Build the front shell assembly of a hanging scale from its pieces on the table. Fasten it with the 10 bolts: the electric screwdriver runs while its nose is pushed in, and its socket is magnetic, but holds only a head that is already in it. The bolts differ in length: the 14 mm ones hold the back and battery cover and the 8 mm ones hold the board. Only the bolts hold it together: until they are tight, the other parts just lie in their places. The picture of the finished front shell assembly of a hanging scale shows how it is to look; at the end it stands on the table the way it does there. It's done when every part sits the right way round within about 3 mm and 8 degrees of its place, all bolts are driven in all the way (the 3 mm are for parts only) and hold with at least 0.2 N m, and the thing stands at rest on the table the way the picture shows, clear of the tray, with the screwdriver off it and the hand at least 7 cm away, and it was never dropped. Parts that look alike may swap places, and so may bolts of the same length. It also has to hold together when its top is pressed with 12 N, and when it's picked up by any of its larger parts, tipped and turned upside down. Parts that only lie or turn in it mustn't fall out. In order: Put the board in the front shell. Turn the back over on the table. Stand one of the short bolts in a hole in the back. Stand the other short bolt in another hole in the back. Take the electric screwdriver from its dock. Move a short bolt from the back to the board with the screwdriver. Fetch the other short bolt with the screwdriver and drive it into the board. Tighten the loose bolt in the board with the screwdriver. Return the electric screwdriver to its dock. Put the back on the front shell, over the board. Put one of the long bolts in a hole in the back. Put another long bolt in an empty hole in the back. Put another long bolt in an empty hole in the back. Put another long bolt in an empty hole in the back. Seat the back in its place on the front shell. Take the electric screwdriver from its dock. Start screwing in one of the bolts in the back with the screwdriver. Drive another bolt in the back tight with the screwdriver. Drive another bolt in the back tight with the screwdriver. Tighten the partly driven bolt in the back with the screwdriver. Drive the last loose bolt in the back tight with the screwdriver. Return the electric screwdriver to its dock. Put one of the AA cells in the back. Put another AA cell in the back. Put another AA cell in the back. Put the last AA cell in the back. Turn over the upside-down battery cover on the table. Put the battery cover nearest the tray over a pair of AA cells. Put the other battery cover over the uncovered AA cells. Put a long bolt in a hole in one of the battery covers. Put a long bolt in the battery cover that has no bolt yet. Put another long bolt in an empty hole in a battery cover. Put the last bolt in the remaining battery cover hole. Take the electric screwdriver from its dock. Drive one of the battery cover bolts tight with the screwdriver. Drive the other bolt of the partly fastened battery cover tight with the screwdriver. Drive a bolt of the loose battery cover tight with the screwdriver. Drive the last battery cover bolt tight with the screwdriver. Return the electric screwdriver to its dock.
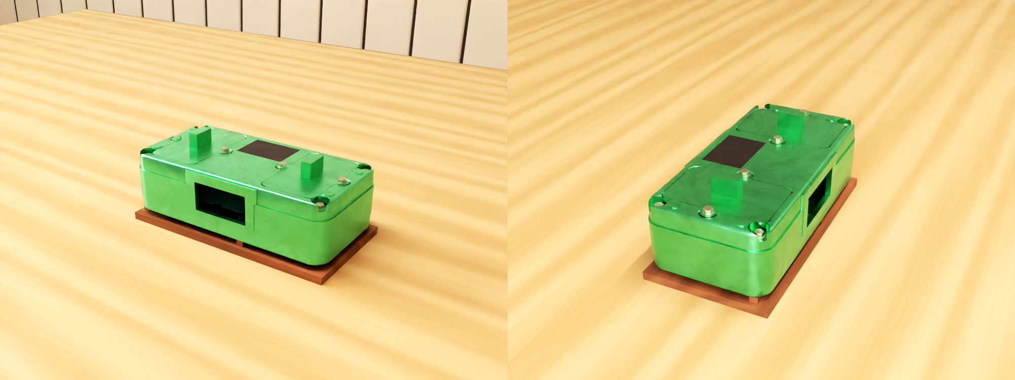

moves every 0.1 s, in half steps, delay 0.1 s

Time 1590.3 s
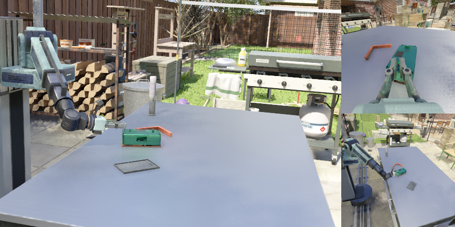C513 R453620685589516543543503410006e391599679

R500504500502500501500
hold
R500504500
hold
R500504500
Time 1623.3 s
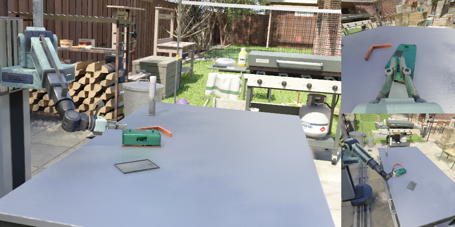C513 R453621684589516543543505410006e392600678

hold
R500504500
R500504500
R500504500
R500504500
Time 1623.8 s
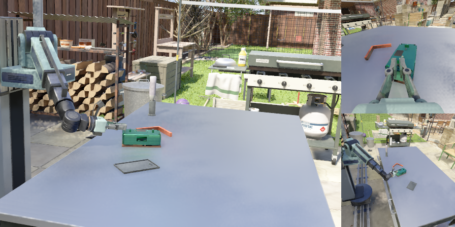C513 R453621684589516543543505410006e392600678

R500506500
hold
R500500500
hold
hold
hold
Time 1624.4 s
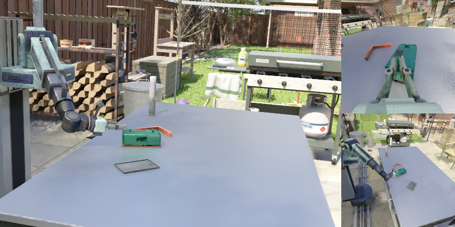C513 R453621684589516543543505410006e392601678

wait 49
R500498500
R500494500
R502494501
hold
hold
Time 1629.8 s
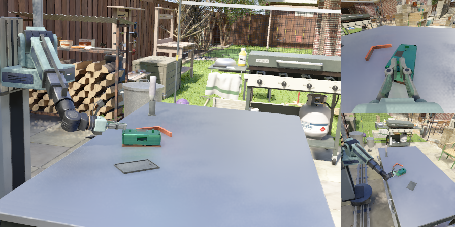C513 R453620684589516543543505410006e392600678

hold
R500502500
R500504500
hold
R500504500
R500504500
R500504500
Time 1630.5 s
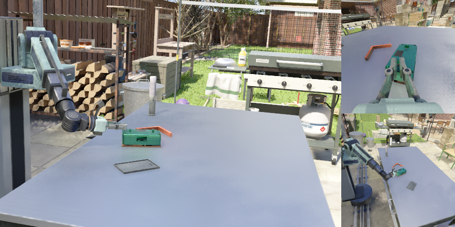C513 R454621684589516543543505410006e392600678

R500504500
R500504500
R500506500
R500500500
hold
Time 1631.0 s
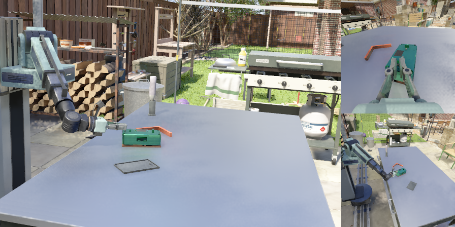C513 R454621684589515543543504410006e392601678

hold
hold
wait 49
R500498500
hold
R498496499
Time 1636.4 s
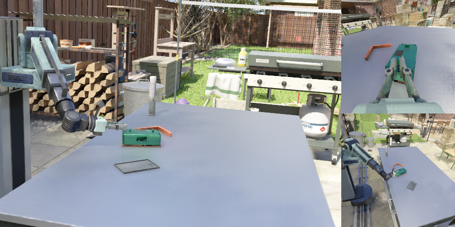C513 R454621684589516543543505410006e392600678

hold
R497500498
R498502499
R498504499
R500504500
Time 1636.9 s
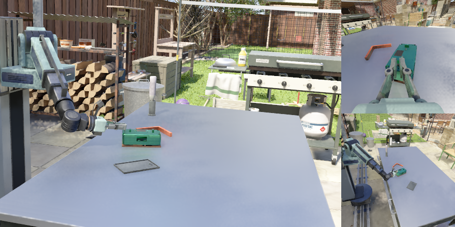C513 R453621684589516543543505410006e391600678

R500504500
R500504500
R500506500
R500500500500500500500
hold
hold
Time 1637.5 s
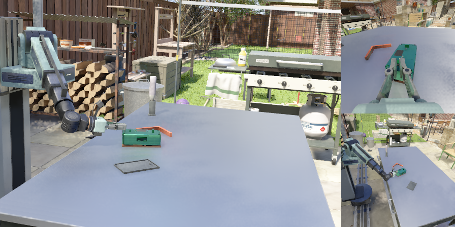C513 R453621684589516543543504410006e391601678

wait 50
R502498501
R502496501
R503496502
hold
R502502501
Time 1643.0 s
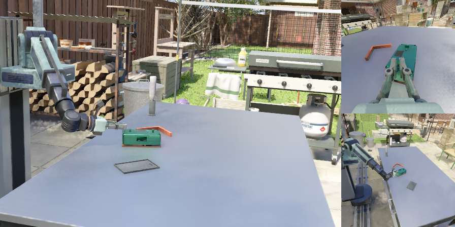C513 R453621684589516543543505410006e392600678

R500504500
hold
R500504500
R500504500
R500504500
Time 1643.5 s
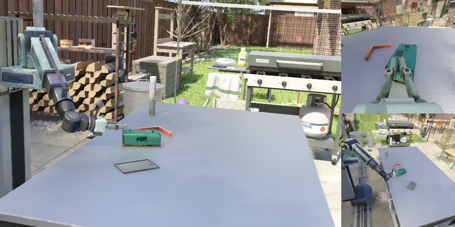C513 R453621684589516543543505410006e392601678

R501506498
hold
R500500500
hold
hold
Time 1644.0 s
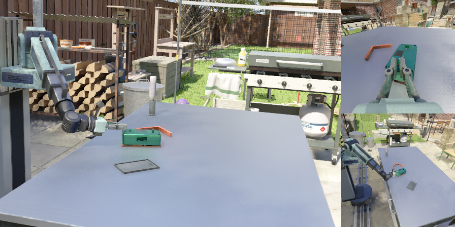C513 R453621684589515543543504410006e392601678

hold
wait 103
R501498498
R501488498
R500480500
R500476500
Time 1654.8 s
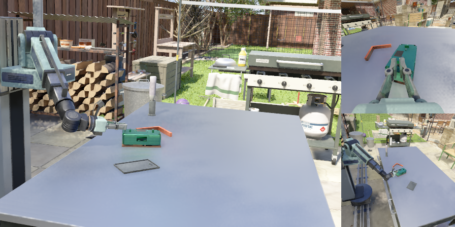C513 R454620684589516543543505410006e392600678

R500472500
R500462500498500499500
R500454500496498499500
R503452499487496498500
R505460496476492496500
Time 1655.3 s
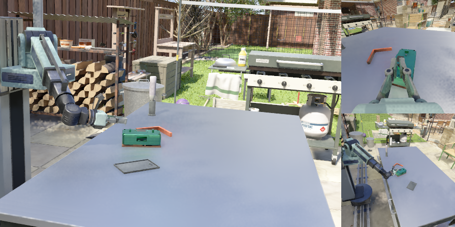C513 R454613684589516543543503410006e392594679

R508472491464488493500
R511486488453482490500
R513500485440476489500
R515510481431472485500
R515518478426468484500
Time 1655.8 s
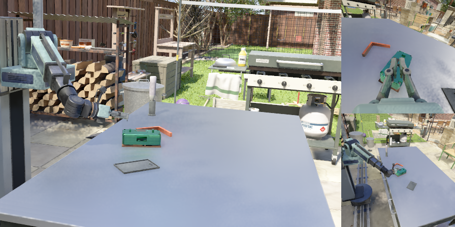C513 R456609682585525547552473419006e395586676

R514522476425464483500
R513524473425462483500
R513526470426460481500
R512526467427456482500
R511528466429454481500
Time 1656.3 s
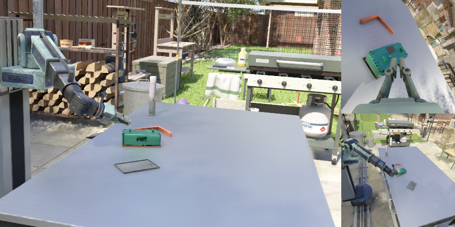C513 R459613677576542550562432462006e402582669

R510528463430452482500
R510526463431452480500
R510524461433450481500
R508524460433446481500
R507524457435444482500
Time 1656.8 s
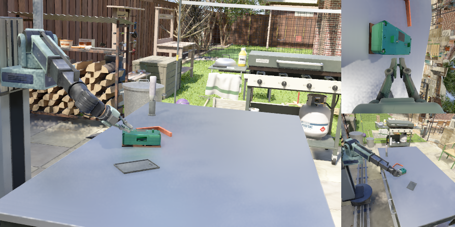C513 R461619669565557549554419522006e410580661

R507524457437442482500
R509522455439440483500
R508520452441438484500
R508520450442436485500
R506518448445436485500
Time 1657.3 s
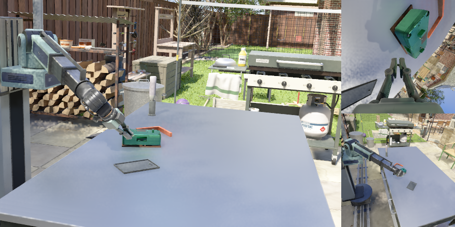C513 R463624660553572545523436574006e418577654

R507514447447434486500
R507512447448432487500
R508510445449430490500
R508510442451430491500
R509506441453428490500
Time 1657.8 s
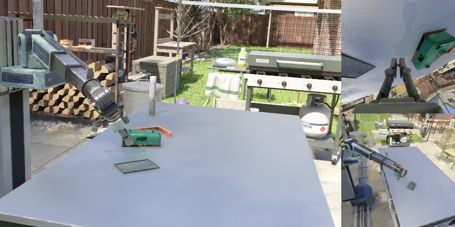C513 R464627649539584538476469592006e427574647

R507504440457426493500
R508502438457424495500
R506500437459424496500
R508498435461424498500
R508496435462422499500
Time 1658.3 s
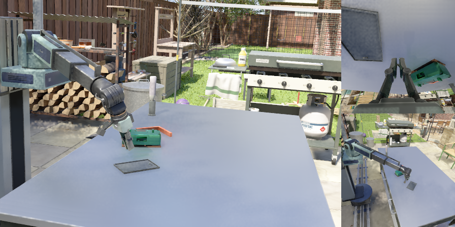C513 R466627636526593527429499571006e436571640

R509496433466420501500
R509494433466420504500
R510494432468420505500
R509494433470422509500
R509496436474424509500
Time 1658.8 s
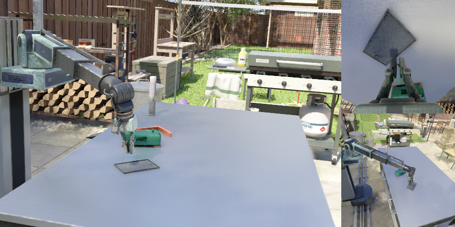C513 R468626622512598513402509519006e445567634

R509500443477432509500
R508508452482442509500
R506518463486456507500
R505528475491470506500
R503534485495484504500
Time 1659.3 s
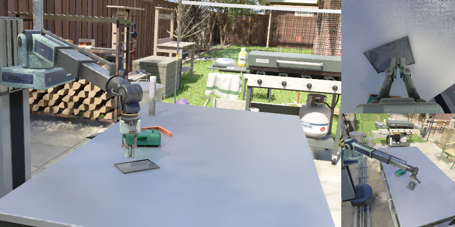C513 R469628611502600502403503475006e453567629

R502530494
R501526498
R502524501
R500522500
R500516500
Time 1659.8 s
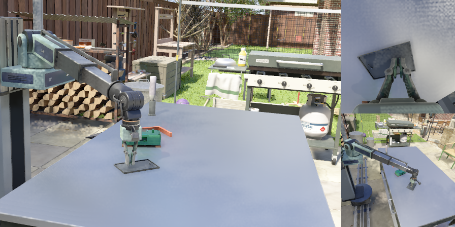C513 R470634610501600500404501470006e454572629

R500510500
hold
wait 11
R500502500
R500504500
R500506500
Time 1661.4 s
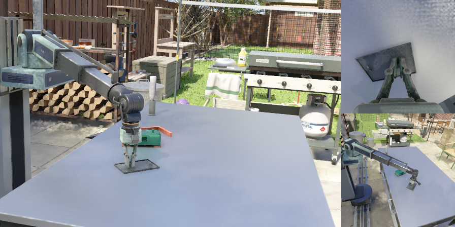C513 R470636610501600500404501471006e454574629

hold
R500504500
R500504500
R500504500
R500506500
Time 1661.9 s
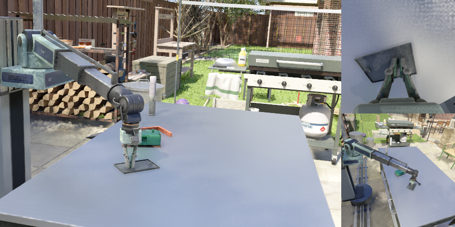C513 R470637610501600500404501471006e454575629

hold
R500504500
R500500500
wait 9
R500500500500498500514
R500500500500498500505
hold
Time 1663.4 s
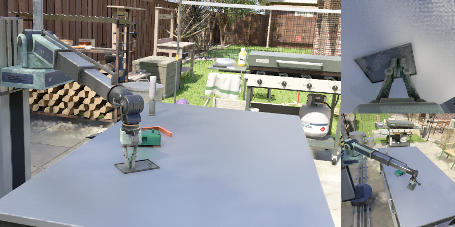C513 R470637610501600500404501470006e454576628

hold
hold
hold
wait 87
R500496500
R500486500
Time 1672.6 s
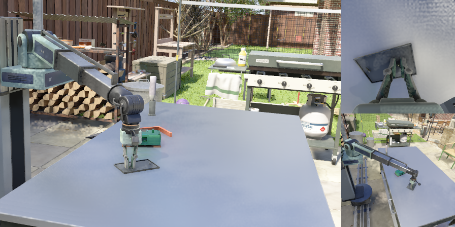C513 R470637610501600500405501470011e454576628

R499478502
R498470503
R495470511
R493476522498498499500
R491484528
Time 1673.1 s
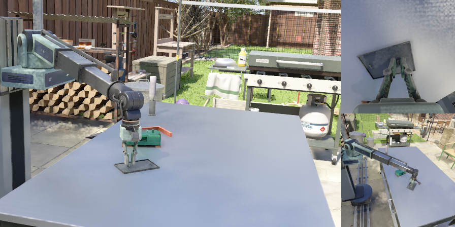C513 R469633611501600500405501470011e454572629

R492490526
R494494520500498500500
R497498512
R497500508
hold
